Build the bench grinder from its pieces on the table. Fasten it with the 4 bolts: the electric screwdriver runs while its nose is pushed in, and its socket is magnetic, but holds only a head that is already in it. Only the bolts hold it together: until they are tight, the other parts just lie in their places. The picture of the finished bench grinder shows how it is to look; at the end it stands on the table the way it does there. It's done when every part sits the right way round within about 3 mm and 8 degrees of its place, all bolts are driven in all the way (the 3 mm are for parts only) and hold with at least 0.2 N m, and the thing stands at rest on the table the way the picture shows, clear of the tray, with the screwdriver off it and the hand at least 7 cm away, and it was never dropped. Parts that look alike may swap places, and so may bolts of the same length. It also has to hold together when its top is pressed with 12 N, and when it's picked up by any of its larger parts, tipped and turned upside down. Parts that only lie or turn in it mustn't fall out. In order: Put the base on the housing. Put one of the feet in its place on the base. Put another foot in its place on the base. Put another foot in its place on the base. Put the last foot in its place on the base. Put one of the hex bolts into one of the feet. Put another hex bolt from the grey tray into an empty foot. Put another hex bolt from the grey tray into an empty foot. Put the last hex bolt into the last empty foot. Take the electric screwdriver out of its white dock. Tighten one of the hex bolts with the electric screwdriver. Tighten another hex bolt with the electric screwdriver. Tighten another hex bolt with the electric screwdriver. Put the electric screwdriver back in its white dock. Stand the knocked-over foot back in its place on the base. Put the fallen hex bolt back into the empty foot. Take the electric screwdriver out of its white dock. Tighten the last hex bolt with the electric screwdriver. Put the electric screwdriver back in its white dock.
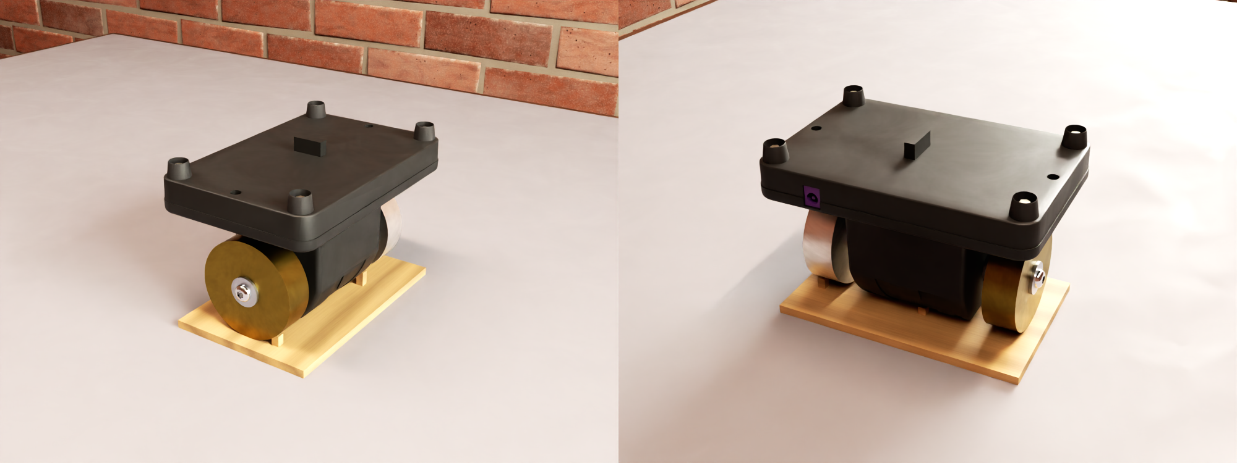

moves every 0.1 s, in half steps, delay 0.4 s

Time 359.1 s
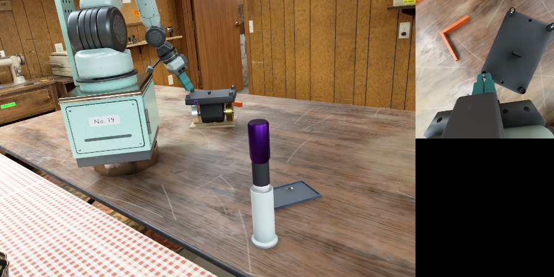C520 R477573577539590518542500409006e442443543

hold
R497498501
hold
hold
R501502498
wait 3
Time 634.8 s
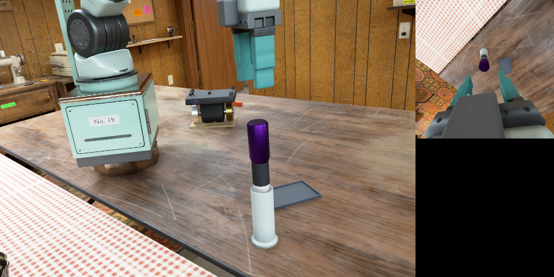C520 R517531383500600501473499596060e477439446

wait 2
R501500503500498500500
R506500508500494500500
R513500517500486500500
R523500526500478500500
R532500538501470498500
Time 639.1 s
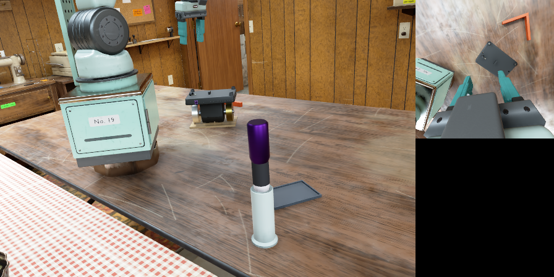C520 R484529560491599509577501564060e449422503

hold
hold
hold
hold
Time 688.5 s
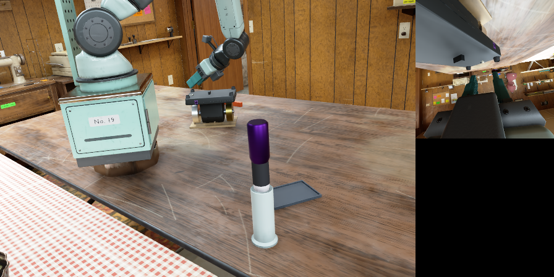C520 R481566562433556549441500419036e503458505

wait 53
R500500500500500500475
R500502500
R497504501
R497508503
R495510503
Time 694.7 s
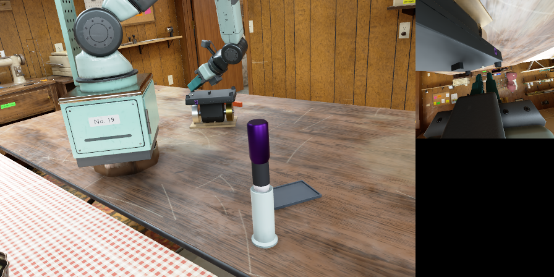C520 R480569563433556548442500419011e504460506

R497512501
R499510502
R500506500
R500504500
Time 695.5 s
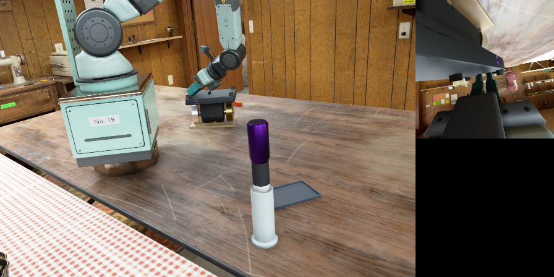C520 R478573564433556548442500419011e506464508

hold
hold
hold
hold
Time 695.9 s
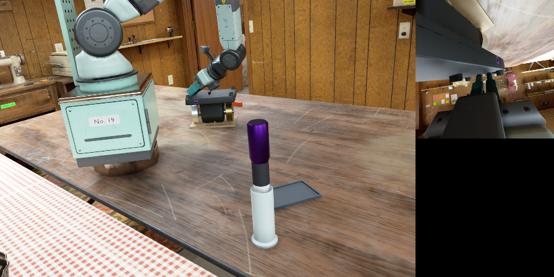C520 R479573564433556548442500419011e506465508

hold
hold
hold
R500500500500500500489
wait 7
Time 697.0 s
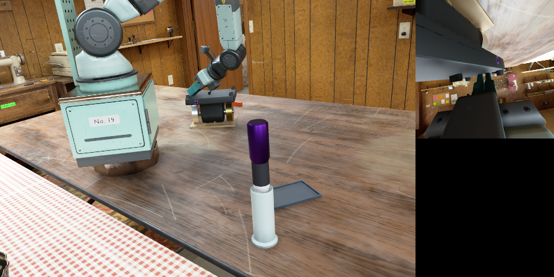C520 R479573564433556548442500419006e506464508

hold
hold
hold
hold
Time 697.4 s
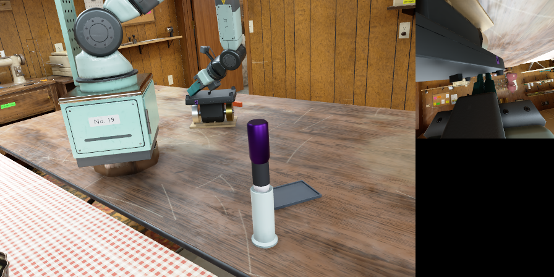C520 R479573564433556548442500419006e506464508

hold
hold
hold
hold
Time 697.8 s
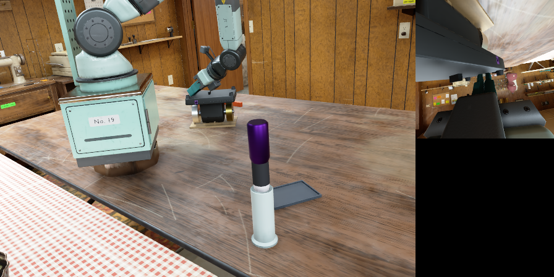C520 R479573564433556548442500419006e506464508

hold
hold
hold
hold
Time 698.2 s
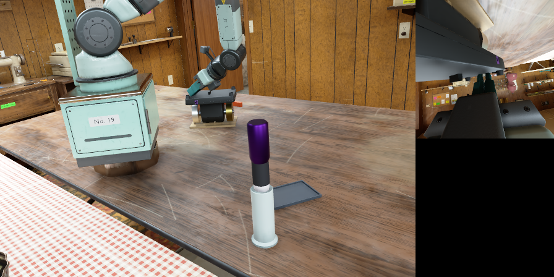C520 R479573564433556548442500419006e506464508

hold
hold
hold
hold
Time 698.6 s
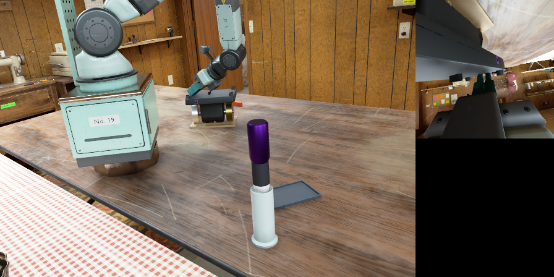C520 R479573564433556548442500419006e506464508

hold
Re513508473
Re526518445
Re528524438
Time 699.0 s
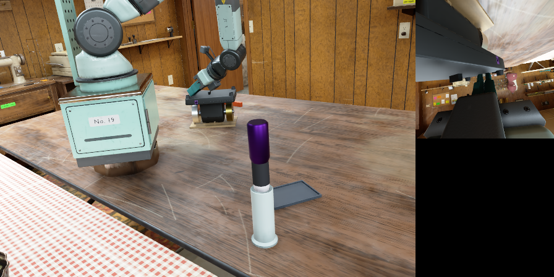C520 R479573564433556548442500419006e506464508

Re526528439
Re525530441
Re522534444
Re520534445
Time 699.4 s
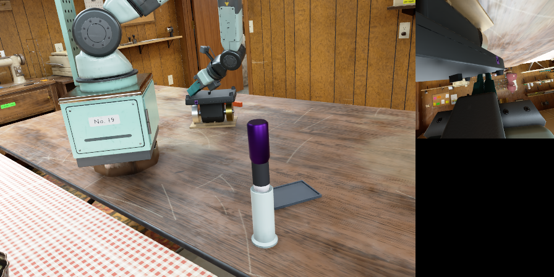C520 R478573564433556548442500419006e509466502

Re517536449
R501498498e512528458
R503490499
R504478499501500498500
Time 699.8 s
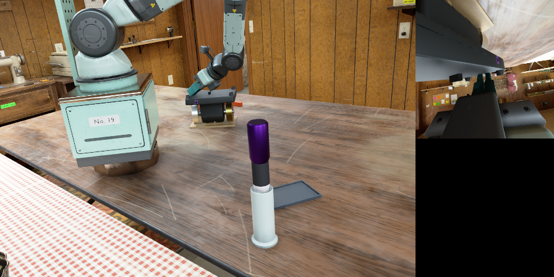C520 R479573564433556548442500419006e515473489

R508466501497500495500
R512460508491500489500
R515462524484500478500
R519470533477500467500
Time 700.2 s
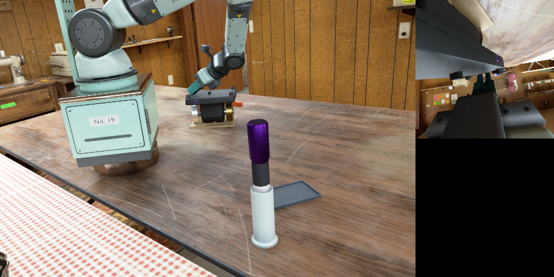C520 R479572563433556549441500419006e517478481

R522478536472502462500
R519482533471502459500
R513486525472500457500
R508492515472500457500
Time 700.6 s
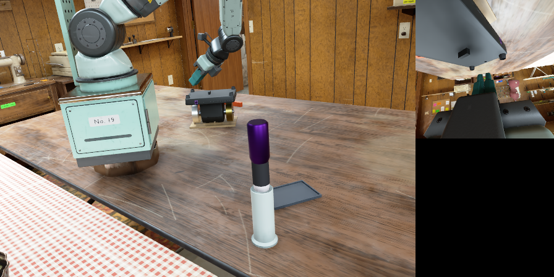C520 R482564567441568543441501419006e511465486

R501496504470502457500
R494498494470502457500
R486500485470502457500
R481504475471502459500e390478561
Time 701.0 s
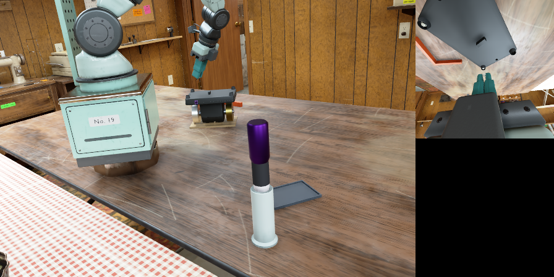C520 R485560573466590527441502419006e493446506

R474510464471500459500e399488553
R467514454470500457500e397496551
R463516444470502457500
R467518445472502462500
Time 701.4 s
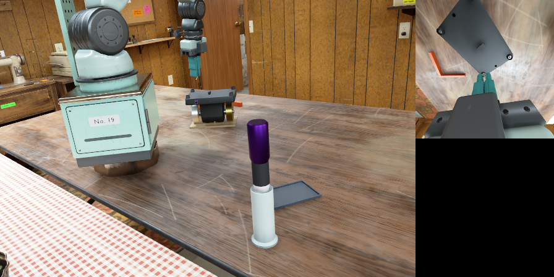C520 R483560571497600506441503420006e468436522

R474526458480500470500e430526547
R484530472487500481500
R494526486
R497518495
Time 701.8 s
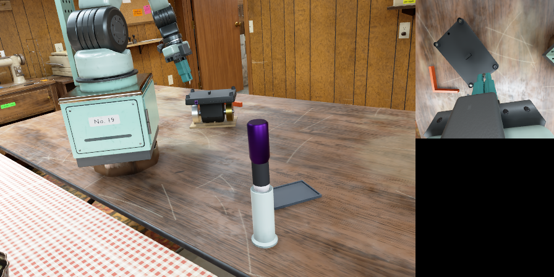C520 R477563561527595486441505419006e446435533

R500510500
R500504500
hold
hold
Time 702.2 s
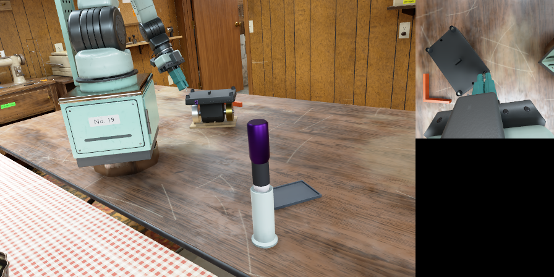C520 R474568556538590479442506419006e435440541

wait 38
R500502500
R502504501
R502506501
R503508499
R503510499
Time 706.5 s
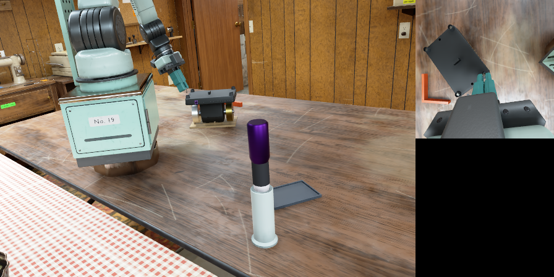C520 R474569556538590479442506419006e435441542

R502512501
R499510502
R500506500
R500504500
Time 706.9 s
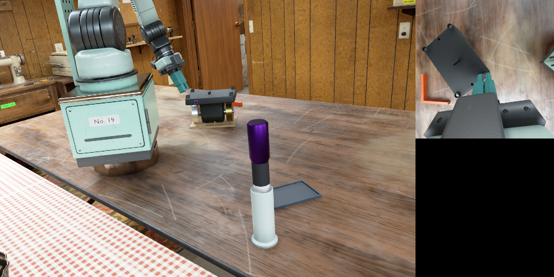C520 R474570556538590479442506419006e435442543

R498504499
hold
R501502498
R501502498
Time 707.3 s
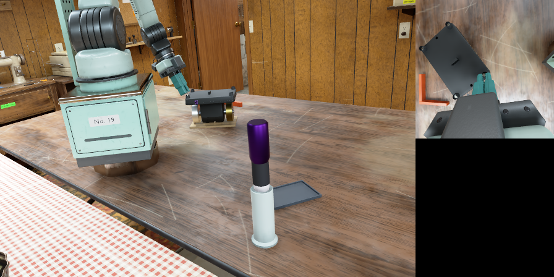C520 R474572556538590479442506419006e435443545

hold
hold
hold
hold
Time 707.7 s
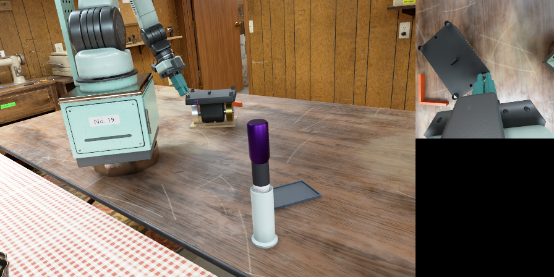C520 R474573556538590479442506419006e434444545

R501500503
hold
R499500502
hold
R498500499
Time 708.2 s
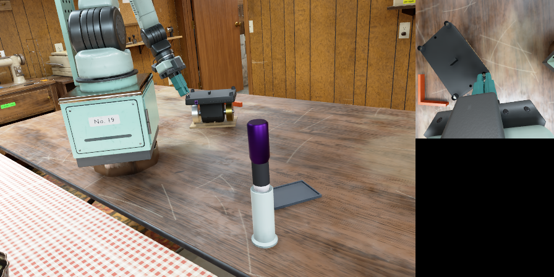C520 R474573556538590479442506419006e434444546

R499500497
R499500497
hold
R502500501
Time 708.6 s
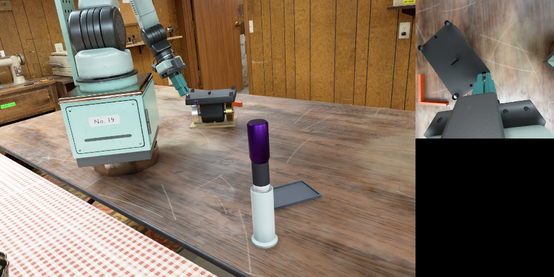C520 R474573557538590479442506419006e434444546

R504502501
R504502499
hold
hold
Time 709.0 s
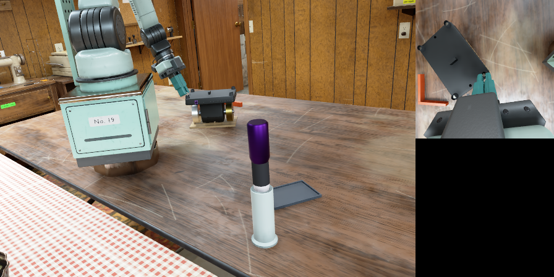C520 R474573556538590479442506419006e434444546

hold
hold
hold
hold
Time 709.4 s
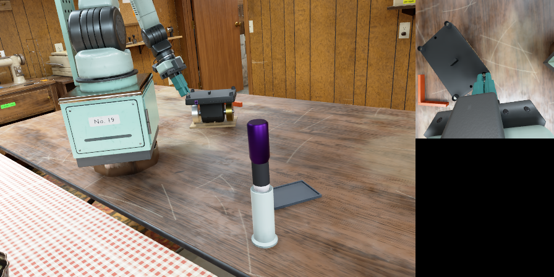C520 R475573556538590479442506419006e435444546

hold
hold
hold
hold
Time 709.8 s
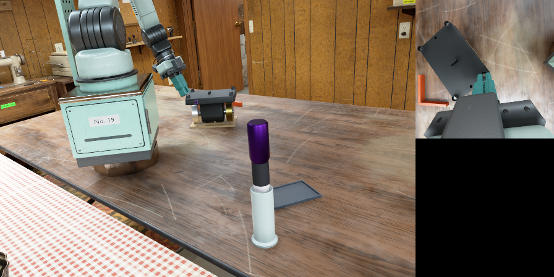C520 R475573556538590479442506419006e434444546

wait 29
R498502499
R496502499
hold
hold
R500502500
R500504500
hold
hold
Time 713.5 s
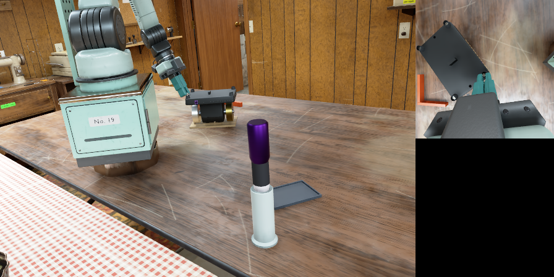C520 R474574556538590479442506419006e434444546

hold
R499502502
hold
hold
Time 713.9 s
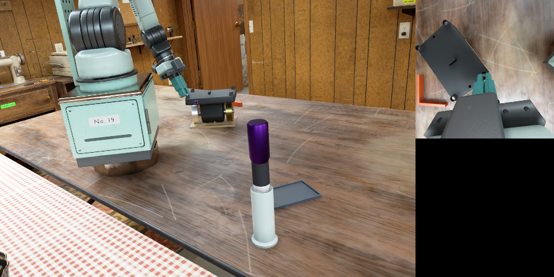C520 R474574556538590479442506419006e434445546

hold
hold
hold
hold
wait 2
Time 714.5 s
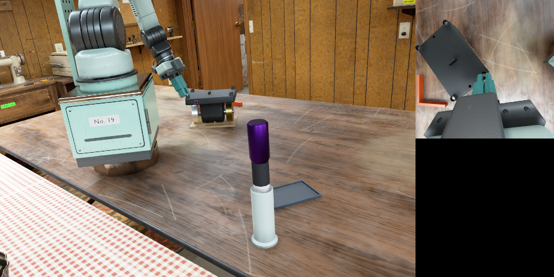C520 R474574556538590478442505419006e434445547

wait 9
R500500500502500501520
hold
hold
hold
hold
hold
hold
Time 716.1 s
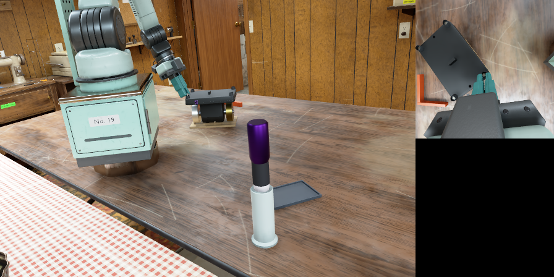C520 R474574556538590479442506419015e434445546

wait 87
R500494500
R500486500500500500534
R508476494499498502500
R523468486
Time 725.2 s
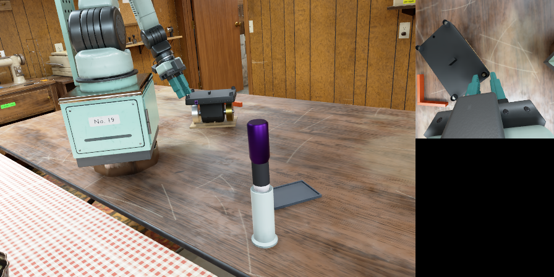C520 R474574556538590479442506419026e434445546

R546468475499496504500
R569476463500494506500
R584484456502492507500
R584486456502492507500
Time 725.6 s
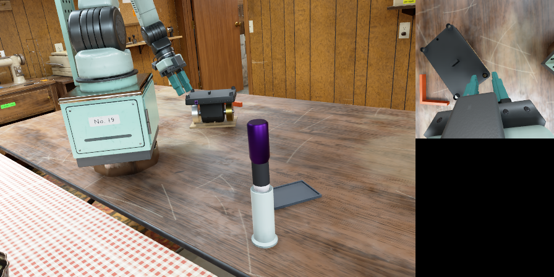C520 R475570555538590479442505419040e435442544

R585486452499492508500
R582486447499492508500
R577488443500492506500
R573486437502492507500
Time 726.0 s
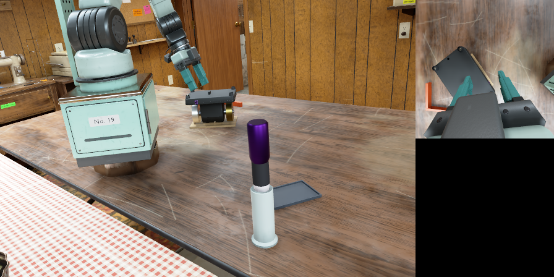C520 R491565547534592482446503416060e445437536

R566486433502492507500
R563488430501494504500
R557490426500494506500
R550488424500492506500
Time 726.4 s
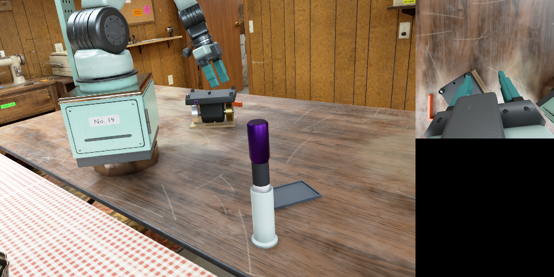C520 R508563536530594484451500413060e459435527

R549486421502492507500
R549486421502494507500
R550486415500494506500
R547486414501492504500
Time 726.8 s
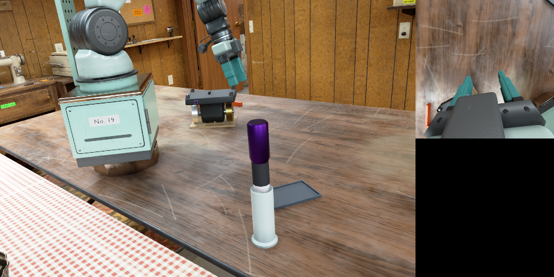C520 R522560520526596486456498410060e470433513

R541486412503492505500
R535488412502494507500
R526490412500494506500
R521492408501494504500e503504425
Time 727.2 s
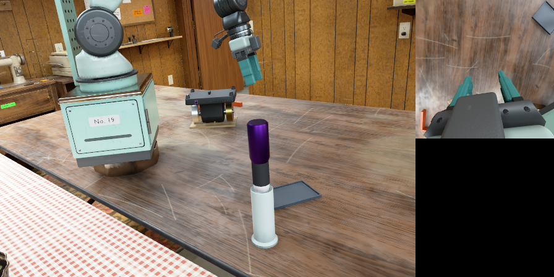C520 R532557502522597488461497408060e477432497

R513490408503492505500
R505488405503492505500
R502486408501494504500
R503486404500494506500
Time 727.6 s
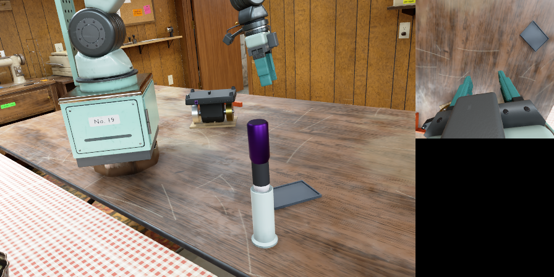C520 R539555485518598490465497406060e480432481

R504488403502494507500
R501490406503494505500
R495490406501494504500
R488490406501494504500
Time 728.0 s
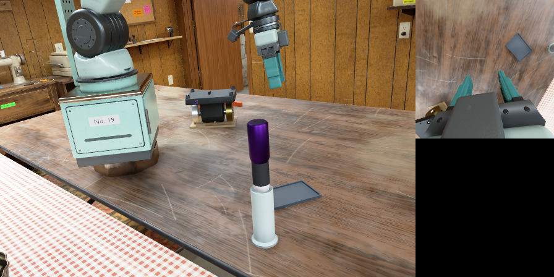C520 R541552465515599492470497404060e478433466

R482488406503494505500
R477486409503494505500
R470486410501494504500
R464488411501494504500
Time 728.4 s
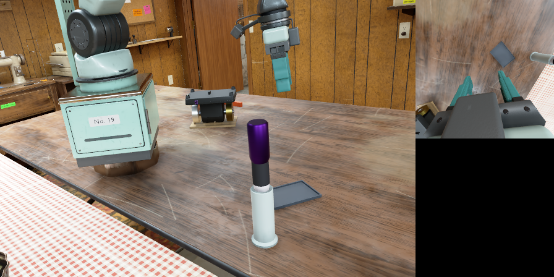C520 R541549442511599494476497403060e476435453

R459490411503494505500e469510454
R459490413503494505500
R459490411501494504500
R461490412501494504500
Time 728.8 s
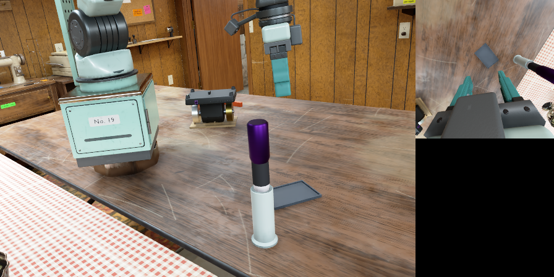C520 R536547424508600496480498402060e471436443

R461490412503494505500
R462492414503494505500
R466498422501494504500
R474506445501496504500
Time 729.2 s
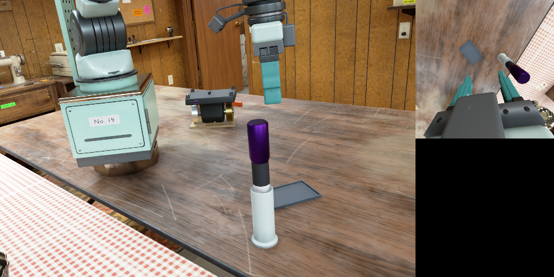C520 R526544402504600498485499401060e465438434

R485510470
R494512487
R501508498
hold
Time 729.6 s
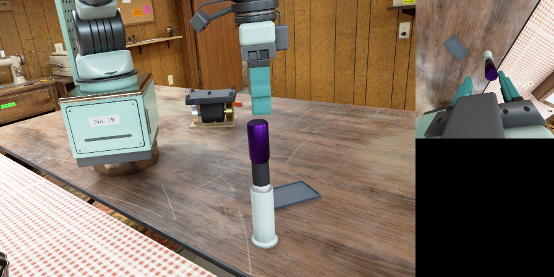C520 R519543385501600500490500401060e461443426

hold
hold
hold
hold
